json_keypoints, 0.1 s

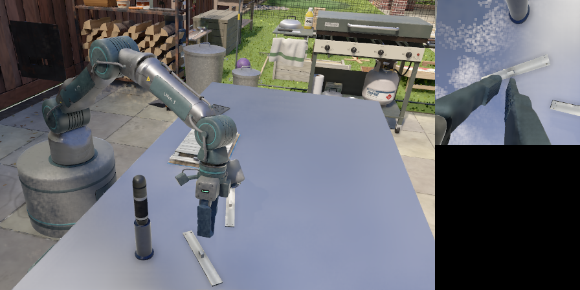R 656 -337 79, 1 -23 -97, -5 97 -23, 13. Base. Camera 846 -1002 668, -22 86 -45, 96 27 4
{"arm": {"points": [655.0, -309.4, 195.7, 656.9, -353.3, 82.9, 655.4, -321.3, 75.2]}, "base": [0.0, 0.0, 0.000]}

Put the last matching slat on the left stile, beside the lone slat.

{"arm": {"points": [649.8, -317.8, 199.6, 658.1, -354.6, 84.5, 651.3, -322.8, 78.6]}}
